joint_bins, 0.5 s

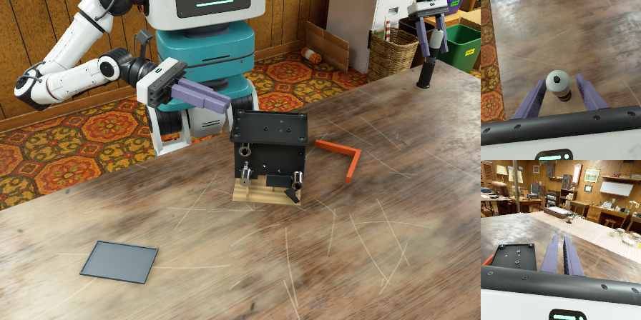R joints 17 52 -17 133 -123 36 6, 499 -109 315, 70 70 -16, 70 -71 0, 12. L joints 108 126 -101 65 110 -72 -65, 174 771 137, 58 0 -82, 0 -100 0, 66. Torso joints 349. Base. Camera 1245 -359 798, -73 28 -63, 37 93 -1

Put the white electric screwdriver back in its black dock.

128 128 128 128 128 128 128 23 115 134 152 130 129 112 128 131 128 128 128 128
